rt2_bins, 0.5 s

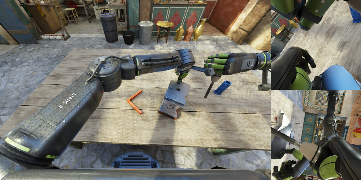R 454 -318 290, 69 55 -47, -54 82 16, 0, tips 16 42 123, 21 49 125, 4 45 122, -12 47 122, -27 50 109. L 510 -267 157, 4 -2 -100, -81 59 -4, 11, tips 18 -28 107, 18 -66 108, 6 -43 74, -10 -40 66, -22 -40 59. Base. Head 0 50. Camera 100 -3 556, 64 0 -77, 0 -100 0

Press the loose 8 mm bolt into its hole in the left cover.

0 127 128 128 128 128 128 255 128 128 128 128 128 128 128 128 128 128 128 128 128 128 128 127 127 151 128 128 128 226 128 128 128 128 128 128 128 128 128 128 128 128 128 128 128 128 128 128 128 128
